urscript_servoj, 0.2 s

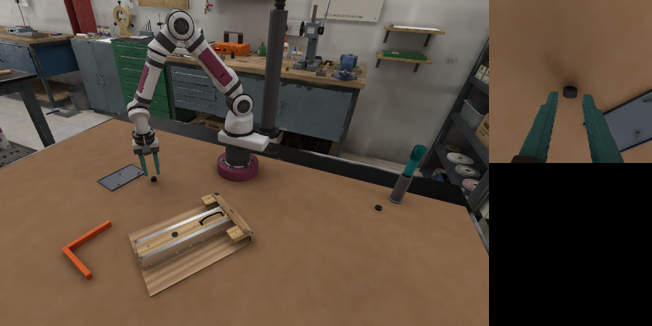R joints 46 32 122 -18 31 95, 216 -252 49, -7 -5 -100, 64 -77 -1, 31. Camera 785 337 599, -78 -30 -55, -39 92 4
servoj([0.8029, 0.5553, 2.1303, -0.3228, 0.5429, 1.6642])
rq_move(157)

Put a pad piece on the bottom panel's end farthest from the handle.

servoj([0.6952, 0.5925, 2.1169, -0.6101, 0.5937, 2.0038])
